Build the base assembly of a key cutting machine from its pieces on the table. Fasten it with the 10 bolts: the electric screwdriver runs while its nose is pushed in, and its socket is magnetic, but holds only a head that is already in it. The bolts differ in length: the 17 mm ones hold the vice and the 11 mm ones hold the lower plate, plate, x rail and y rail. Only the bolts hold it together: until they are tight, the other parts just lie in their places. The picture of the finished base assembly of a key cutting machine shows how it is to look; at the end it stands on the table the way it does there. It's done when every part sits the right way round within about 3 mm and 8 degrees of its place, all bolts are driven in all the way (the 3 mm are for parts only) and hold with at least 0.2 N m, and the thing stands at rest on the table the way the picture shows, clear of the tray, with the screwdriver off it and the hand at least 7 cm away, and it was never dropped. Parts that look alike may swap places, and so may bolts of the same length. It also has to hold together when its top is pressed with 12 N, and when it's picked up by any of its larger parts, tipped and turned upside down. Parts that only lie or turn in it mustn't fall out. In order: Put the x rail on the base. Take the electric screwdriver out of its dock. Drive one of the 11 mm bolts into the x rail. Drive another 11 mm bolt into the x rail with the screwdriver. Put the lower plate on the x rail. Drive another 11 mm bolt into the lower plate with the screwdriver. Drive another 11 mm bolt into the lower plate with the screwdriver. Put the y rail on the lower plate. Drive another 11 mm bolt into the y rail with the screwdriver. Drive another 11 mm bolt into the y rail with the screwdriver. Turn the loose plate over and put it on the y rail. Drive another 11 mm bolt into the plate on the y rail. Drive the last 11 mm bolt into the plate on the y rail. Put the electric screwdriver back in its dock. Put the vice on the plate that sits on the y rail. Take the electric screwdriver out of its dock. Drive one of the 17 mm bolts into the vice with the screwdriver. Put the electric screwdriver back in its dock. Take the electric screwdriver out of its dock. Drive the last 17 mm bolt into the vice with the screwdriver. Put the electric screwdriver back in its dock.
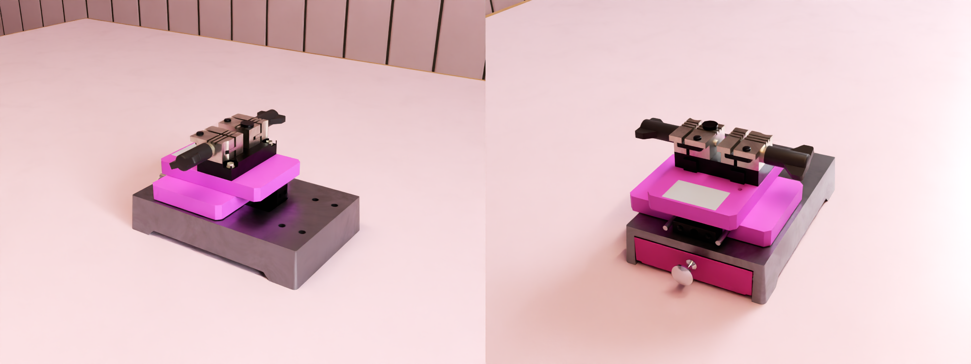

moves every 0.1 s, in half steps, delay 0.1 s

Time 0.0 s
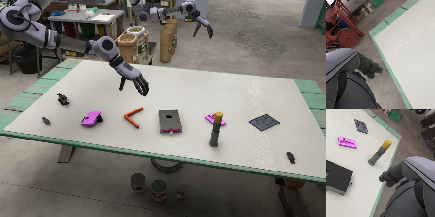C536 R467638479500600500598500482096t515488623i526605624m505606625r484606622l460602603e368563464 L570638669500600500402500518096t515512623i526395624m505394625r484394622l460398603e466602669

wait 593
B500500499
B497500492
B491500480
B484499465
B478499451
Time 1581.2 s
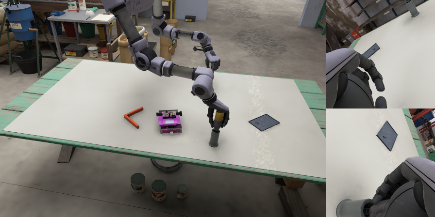C536 R564679468499595469591513540017t515528624i521555624m505565626r488561621l470556609e479618516 L580678604507598484459517590001t516465608i522442610m505457574r489460566l473462559e493624662

R502506500
R502502501
R500500500
hold
hold
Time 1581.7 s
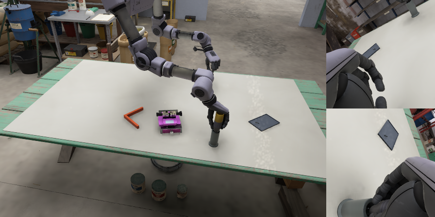C536 R564681468500595468591513540017t515528624i521555624m505565626r488561621l470556609e479618516 L580678604507598484459517590001t516465608i522442610m505457574r489460566l473462559e493624662

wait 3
R500502500
R500504502
R500498500m500478488
Ri500492497
R500498500i500492497
Ri500492497
Ri500492497
Ri500492497
Ri500492497
Ri500492497
R500500500t500529490i500494498m500484492r500493497
Rt499510497i500498499m500494497r500498499
Rt500499500i500501500m500501500r500501500
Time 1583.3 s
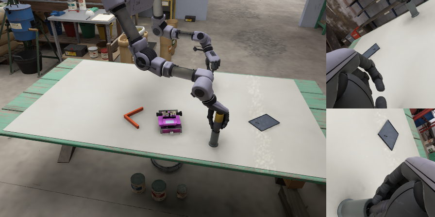C536 R564681468500595469591513540018t515527624i521555624m505565626r488561621l470556609e479618516 L580678604507598484459517590001t516465608i522442610m505457574r489460566l473462559e493624662

Rl500501500
Ri500501500r500501500l500502500
Rt499500500i500501500m500501500r500501500
Rt499498500i500503500m500503500r500503500l499504500
Rt499496499i501511500m500506499r499507500l499506500
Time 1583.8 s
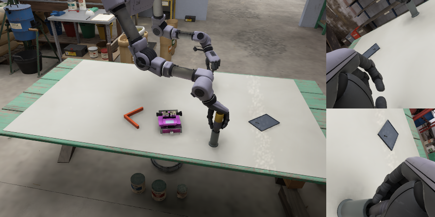C536 R564680468500595468591513540023t515524625i521557624m505567626r488563622l470558609e479618516 L580678604507598484459517590001t516465608i522442610m505457574r489460566l473462559e493624662

Rt500494499i501516500m500508499r499509500l498512500
Rt500491499i501516501m500510500r499511500l497516500
Rt500492500i501513501m500510500r499511500l497515500
Rt500491500i501511501m500510500r499511500l498511500
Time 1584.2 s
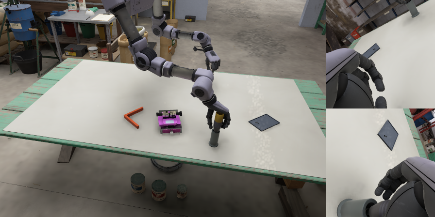C536 R564680468500595468591513540043t515517624i523574625m505577625r487574622l467572610e479618516 L580678604507598484459517590001t516465608i522442610m505457574r489460566l473462559e493624662

Rt500491501i501511501m500511500r499511500l498511500
Ri501508500r499508500l498509500
Rt500496500m500503500
Rm500499500
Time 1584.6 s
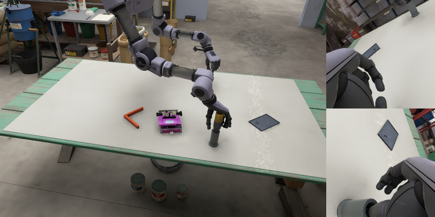C536 R564680468500595468591513540065t515507625i524586626m505589625r486587622l464587610e479618516 L580678604507598484459517590001t516465608i522442610m505457574r489460566l473462559e493624662

Ri500501500
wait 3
R500500500
R500494500
R500486500
R500474500
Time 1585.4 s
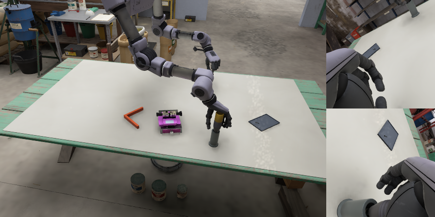C536 R564680468500595468591513540066t515507624i524587626m505587625r486587622l464587610e479618516 L580678604507598484459517590001t516465608i522442610m505457574r489460566l473462559e493624662

R500460500
R500446498
R501436498
R501428498
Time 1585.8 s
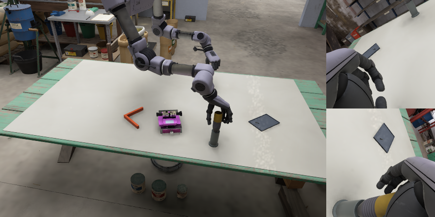C536 R564672468500595468591513540066t515507624i524587626m505587625r486587622l464587610e478618517 L580678604507598484459517590001t516465608i522442610m505457574r489460566l473462559e493624662

R502426500
R500432502
R501442504
R500458502
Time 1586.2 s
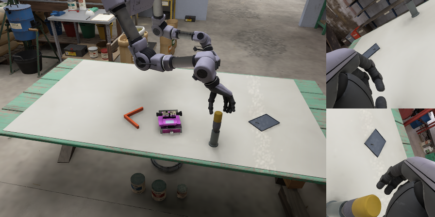C536 R564656468500595468591513540066t515507624i524587626m505587625r486587622l464587610e479618517 L580678604507598484459517590001t516465608i522442610m505457574r489460566l473462559e493624662

R500474500
R500490498
R500496500
hold
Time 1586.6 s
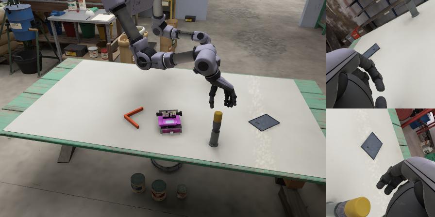C536 R564650468500595468591513540066t515507624i524587626m505587625r486587622l464587610e480617516 L580678604507598484459517590001t516465608i522442610m505457574r489460566l473462559e493624662

hold
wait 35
R501502496502500500500
R503504493504500499500
R502504491506500499500
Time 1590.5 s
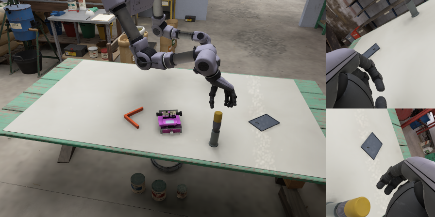C536 R564650468500595469591513540066t515507624i524587626m505587625r486587622l464587610e480617516 L580678604507598484459517590001t516465608i522442610m505457574r489460566l473462559e493624662

R502504491506500499500
R502504491506500499500
R503504493504500499500
R501502496
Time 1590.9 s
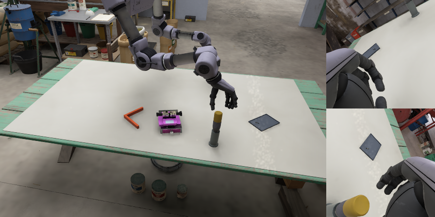C536 R565651466501596473591510540066t515507624i524587626m505587625r486587622l464587610e480616513 L580678604507598484459517590001t516465608i522442610m505457574r489460566l473462559e493624662

hold
hold
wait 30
R500504502
R501508504498500500500
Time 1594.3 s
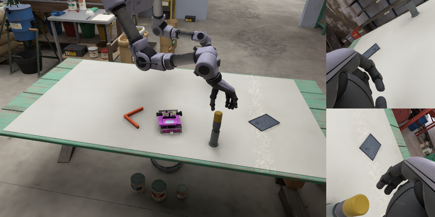C536 R565651466501596474591510540066t515507624i524587626m505587625r486587622l464587610e480616512 L580678604507598484459517590001t516465608i522442610m505457574r489460566l473462559e493624662

R499518506496500499500
R500530508491500498500
R498542509492500500500
R500548508492500500500
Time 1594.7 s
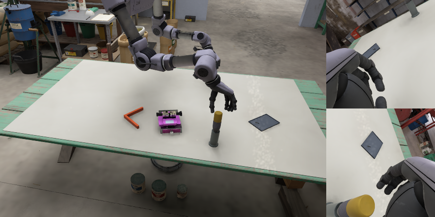C536 R565656467501595470591511540066t515507624i524587626m505587625r486587622l464587610e479617514 L580678604507598484459517590001t516465608i522442610m505457574r489460566l473462559e493624662

R499550506494500499500
R501550504496500499500
R500550498
R501552496
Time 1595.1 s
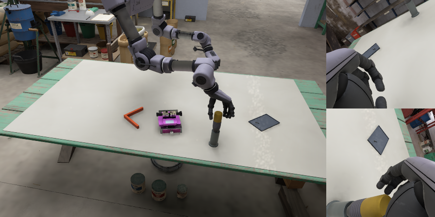C536 R565667468502594466591513539066t515507624i524587626m505587625r486587622l464587610e478618518 L580678604507598484459517590001t516465608i522442610m505457574r489460566l473462559e493624662

R501548496
R501542496
R499532496
R499522496
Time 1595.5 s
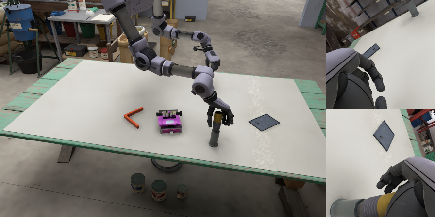C536 R565677467502594466591513539066t515507624i524587626m505587625r486587622l464587610e478618517 L580678604507598484459517590001t516465608i522442610m505457574r489460566l473462559e493624662

R500512500
hold
hold
hold
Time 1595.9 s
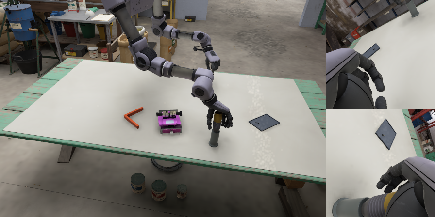C536 R565679467502594466591512539066t515507624i524587626m505587625r486587622l464587610e479618516 L580678604507598484459517590001t516465608i522442610m505457574r489460566l473462559e493624662

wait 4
R500502498
R500504498
R500506498
R500508498
R500508498
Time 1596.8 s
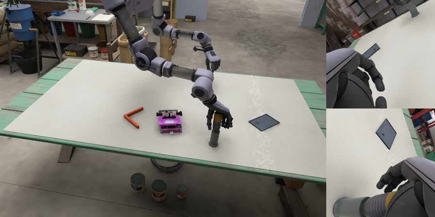C536 R565680466502594466591513539066t515507624i524587626m505587625r486587622l464587610e479618516 L580678604507598484459517590001t516465608i522442610m505457574r489460566l473462559e493624662

R500506498
R498506500
hold
R498500500
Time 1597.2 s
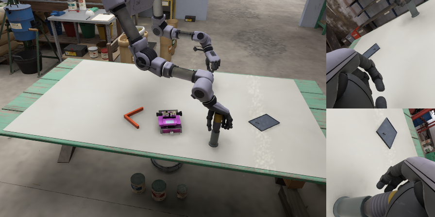C536 R565681466502594466591512539066t515507624i524587626m505587625r486587622l464587610e479617516 L580678604507598484459517590001t516465608i522442610m505457574r489460566l473462559e493624662

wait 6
Rt500502500i500499500m500499500r500499500l500499500
Rt500506500i500496500m500495500r500495500l501496500
Ri500495500
Rt500505500i500495500m500495500r500495500l501497500
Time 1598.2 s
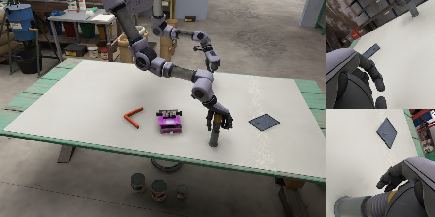C536 R565681466502594466591512539063t515508624i524586626m505586626r486586622l464585610e479617516 L580678604507598484459517590001t516465608i522442610m505457574r489460566l473462559e493624662

Rt500504500i500495500m500495500r500495500l501497500
Rt500504500i500495500m500495500r500495500l501496500
Rt500504500i500495500m500495500r500495500
Rt500504500i500495500m500495500r500495500l501497500
